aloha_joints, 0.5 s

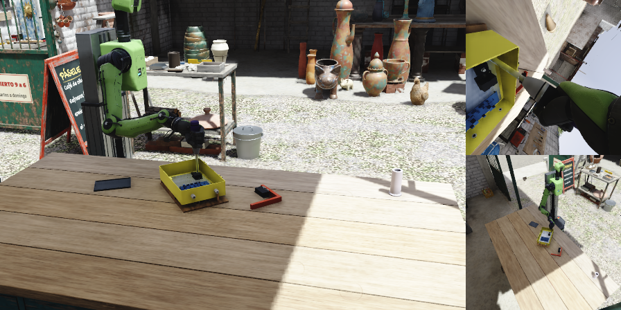R joints 18 38 89 -36 -55, 643 -508 944, 51 -85 -14, 84 52 -13, 0, tips 37 65 102, 19 35 73, 6 34 72, -9 30 68. Torso joints 639. Base. Camera 1367 -2143 1590, -31 88 -37, 95 32 -3
[0.322, 0.659, 1.559, -0.631, -0.955, 0.00, 0.037, 0.065, 0.102, 0.019, 0.035, 0.073, 0.006, 0.034, 0.072, -0.009, 0.030, 0.068, 0.639, 0.000, 0.000, 0.000]

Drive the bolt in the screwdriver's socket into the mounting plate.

[0.319, 0.658, 1.558, -0.629, -0.954, 0.00, 0.034, 0.075, 0.096, 0.021, 0.045, 0.056, 0.006, 0.042, 0.055, -0.010, 0.040, 0.049, 0.638, 0.000, 0.000, 0.000]
